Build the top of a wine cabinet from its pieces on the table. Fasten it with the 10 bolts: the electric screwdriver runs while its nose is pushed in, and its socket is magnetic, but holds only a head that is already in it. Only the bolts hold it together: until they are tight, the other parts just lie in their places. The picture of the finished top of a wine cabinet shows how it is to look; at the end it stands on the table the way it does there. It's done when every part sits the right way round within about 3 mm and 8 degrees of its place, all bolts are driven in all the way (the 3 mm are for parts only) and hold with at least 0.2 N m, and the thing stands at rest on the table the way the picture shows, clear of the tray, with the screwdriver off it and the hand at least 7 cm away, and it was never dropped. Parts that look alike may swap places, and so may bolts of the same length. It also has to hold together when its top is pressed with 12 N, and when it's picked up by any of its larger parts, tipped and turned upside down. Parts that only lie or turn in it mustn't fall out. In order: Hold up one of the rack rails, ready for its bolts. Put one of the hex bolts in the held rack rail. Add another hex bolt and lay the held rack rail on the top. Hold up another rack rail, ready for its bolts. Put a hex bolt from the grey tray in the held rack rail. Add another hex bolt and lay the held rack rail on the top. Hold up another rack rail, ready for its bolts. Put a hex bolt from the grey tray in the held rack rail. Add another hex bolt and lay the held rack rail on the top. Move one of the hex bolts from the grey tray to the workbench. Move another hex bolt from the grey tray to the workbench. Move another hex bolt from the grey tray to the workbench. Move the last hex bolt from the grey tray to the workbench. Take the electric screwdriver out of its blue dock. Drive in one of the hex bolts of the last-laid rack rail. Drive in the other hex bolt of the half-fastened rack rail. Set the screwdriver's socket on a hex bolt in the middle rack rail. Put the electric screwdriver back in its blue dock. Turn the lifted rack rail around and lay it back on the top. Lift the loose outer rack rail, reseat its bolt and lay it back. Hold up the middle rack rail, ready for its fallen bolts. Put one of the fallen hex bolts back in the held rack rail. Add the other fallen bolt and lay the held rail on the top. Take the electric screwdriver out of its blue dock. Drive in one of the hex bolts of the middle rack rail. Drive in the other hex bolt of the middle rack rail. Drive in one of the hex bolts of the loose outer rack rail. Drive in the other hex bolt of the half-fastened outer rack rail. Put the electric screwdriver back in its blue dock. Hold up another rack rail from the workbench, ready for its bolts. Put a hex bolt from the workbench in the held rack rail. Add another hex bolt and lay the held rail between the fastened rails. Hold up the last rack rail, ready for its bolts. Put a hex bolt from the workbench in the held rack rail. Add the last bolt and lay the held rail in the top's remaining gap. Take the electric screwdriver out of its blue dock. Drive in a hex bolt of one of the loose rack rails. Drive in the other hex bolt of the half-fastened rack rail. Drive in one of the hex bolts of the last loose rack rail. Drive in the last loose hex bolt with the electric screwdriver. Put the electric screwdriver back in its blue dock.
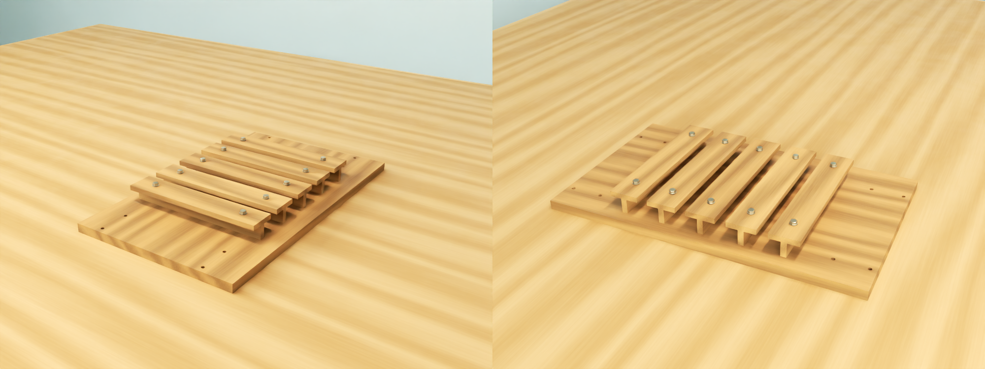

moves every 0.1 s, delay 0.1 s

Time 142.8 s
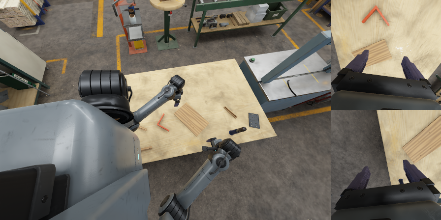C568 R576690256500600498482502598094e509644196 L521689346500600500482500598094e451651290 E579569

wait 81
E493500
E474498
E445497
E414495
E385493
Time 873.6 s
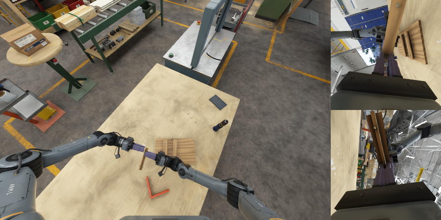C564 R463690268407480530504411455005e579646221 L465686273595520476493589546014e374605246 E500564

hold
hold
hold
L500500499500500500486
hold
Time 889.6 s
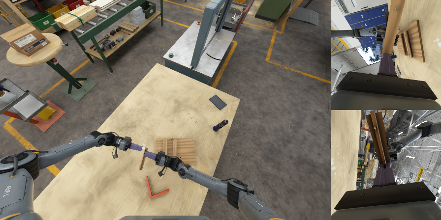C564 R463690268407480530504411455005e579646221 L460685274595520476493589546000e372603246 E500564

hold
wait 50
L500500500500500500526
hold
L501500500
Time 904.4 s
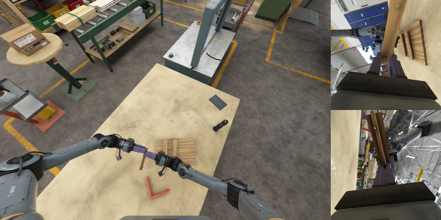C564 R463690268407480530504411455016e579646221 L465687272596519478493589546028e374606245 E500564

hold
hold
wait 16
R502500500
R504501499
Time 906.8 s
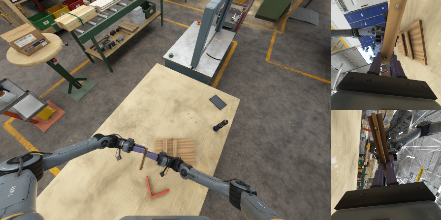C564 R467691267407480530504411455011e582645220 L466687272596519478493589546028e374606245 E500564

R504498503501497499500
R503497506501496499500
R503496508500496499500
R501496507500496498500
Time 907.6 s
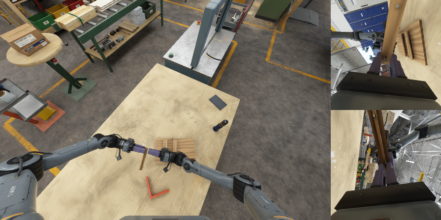C564 R469689271404483522505412454011e586643227 L465687272596519478493589546028e374606245 E500564

hold
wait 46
R499500500
R498500501
R497500501
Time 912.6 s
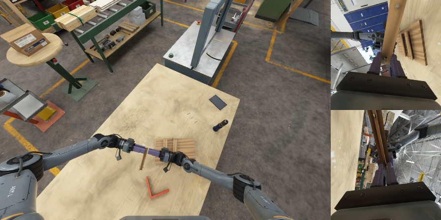C564 R468689271404483522505412454011e586643227 L465687272596519478493589546028e374606245 E500564

R497500501
R498500501
R498500501
hold
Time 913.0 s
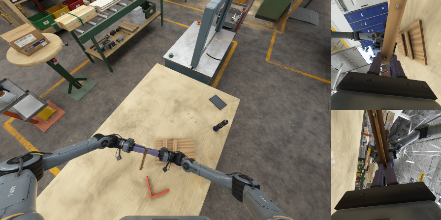C564 R467689272404483522505412454011e585643227 L465687272596519478493589546028e374606245 E500564

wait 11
R500500500500500500497
hold
R500500500500500500508
hold
R500500500500500500497
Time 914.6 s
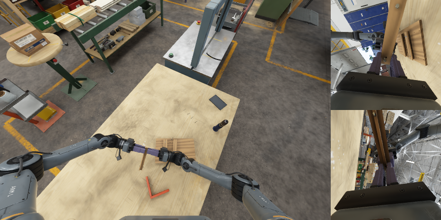C564 R467689272404483522505412454005e585643227 L465687272596519478493589546028e374606245 E500564

hold
R500500500500500500497
hold
hold
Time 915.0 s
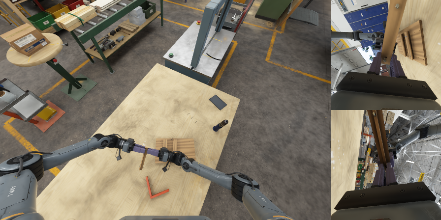C564 R467689272404483522505412454008e585643227 L465687272596519478493589546028e374606245 E500564

hold
hold
hold
R500500500500500500508
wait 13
R499500500
hold
R498500500
hold
R498499501
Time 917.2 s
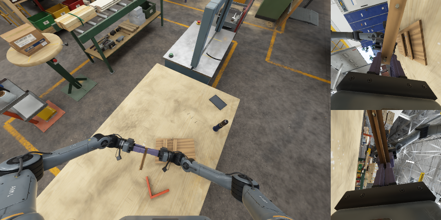C564 R466689272404483522505411454005e584643227 L465687272596519478493588546028e374606245 E500564

R498499501
R497499501
hold
R497499501
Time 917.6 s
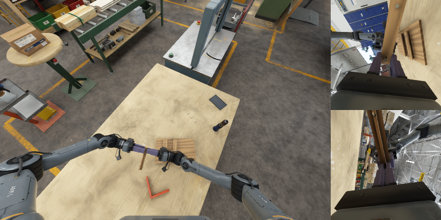C564 R466689272404483522505411454005e584643227 L465687272596519478493588546028e374606245 E500564

R497499501
R497499501
R496499501
hold
R496498501
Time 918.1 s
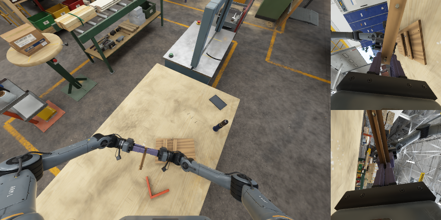C564 R465689272404483522505411454005e583643227 L465687272596520478492588546028e373606245 E500564

R496498501
R495498501
hold
R494498501
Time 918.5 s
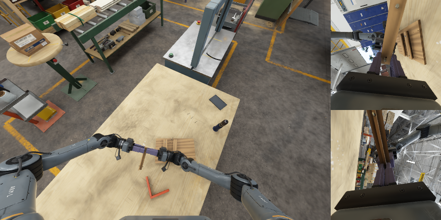C564 R465689272404483522505411454005e583643227 L464687272596520478492588546028e373606245 E500564

hold
hold
hold
hold
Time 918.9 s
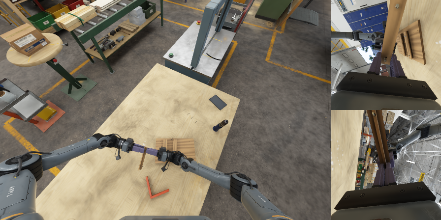C564 R465689272404483522505411454005e583643227 L464687272596520478492588546028e373606245 E500564

hold
hold
hold
hold
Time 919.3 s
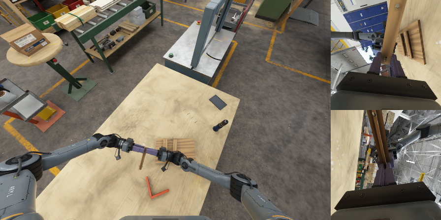C564 R465689272404483522505411454005e583643227 L464687272596520478492588546028e373606245 E500564

hold
hold
hold
hold
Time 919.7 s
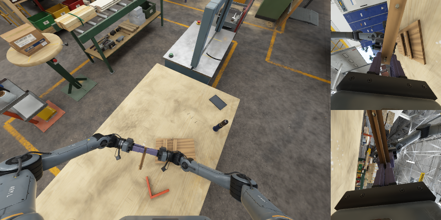C564 R465689272404483522505411454005e583643227 L464687272596520478492588546028e373606245 E500564

hold
hold
hold
hold
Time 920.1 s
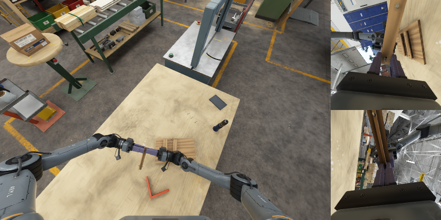C564 R465689272404483522505411454005e583643227 L464687272596520478492588546028e373606245 E500564

hold
hold
hold
hold
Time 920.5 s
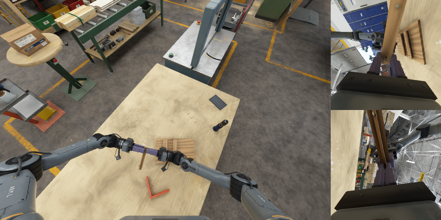C564 R465689272404483522505411454005e583643227 L464687272596520478492588546028e373606245 E500564

hold
hold
hold
hold
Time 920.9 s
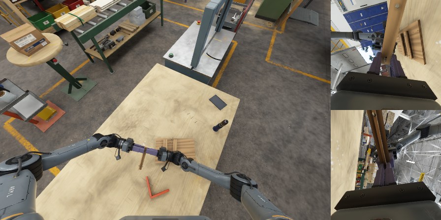C564 R465689272404483522505411454005e583643227 L464687272596520478492588546028e373606245 E500564

hold
hold
hold
hold
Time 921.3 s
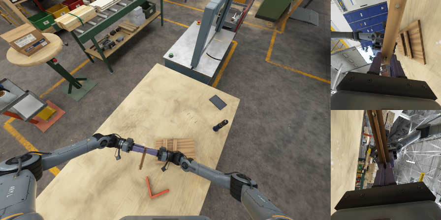C564 R465689272404483522505411454005e583643227 L464687272596520478492588546028e373606245 E500564

hold
hold
hold
hold
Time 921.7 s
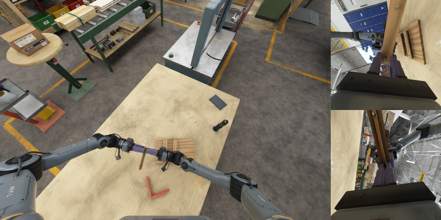C564 R465689272404483522505411454005e583643227 L464687272596520478492588546028e373606245 E500564

hold
hold
hold
hold
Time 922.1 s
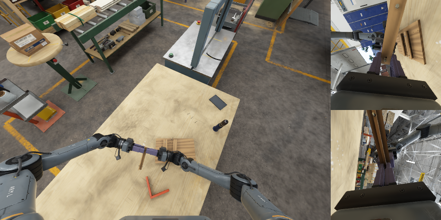C564 R465689272404483522505411454005e583643227 L464687272596520478492588546028e373606245 E500564

hold
hold
hold
hold
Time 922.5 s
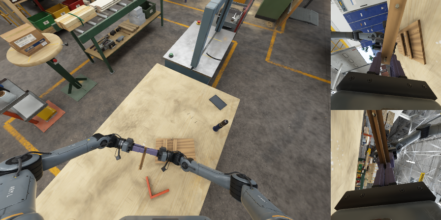C564 R465689272404483522505411454005e583643227 L464687272596520478492588546028e373606245 E500564

hold
hold
hold
hold
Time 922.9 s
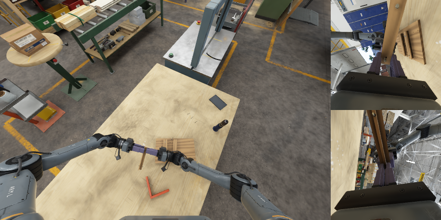C564 R465689272404483522505411454005e583643227 L464687272596520478492588546028e373606245 E500564

hold
hold
hold
hold
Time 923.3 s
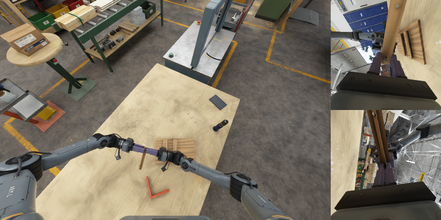C564 R465689272404483522505411454005e583643227 L464687272596520478492588546028e373606245 E500564

hold
hold
hold
hold
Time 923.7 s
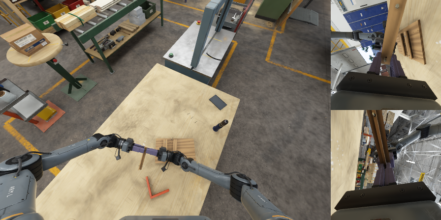C564 R465689272404483522505411454005e583643227 L464687272596520478492588546028e373606245 E500564

R495497501
Re498499506
hold
hold
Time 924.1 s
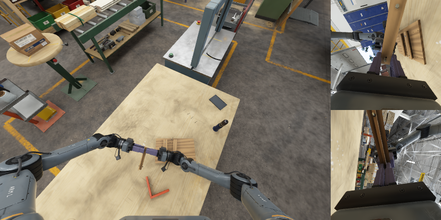C564 R465689272404483522505411454005e583643229 L464687272596520478492588546028e373606245 E500564

hold
R494498501
R493498501
R492497501
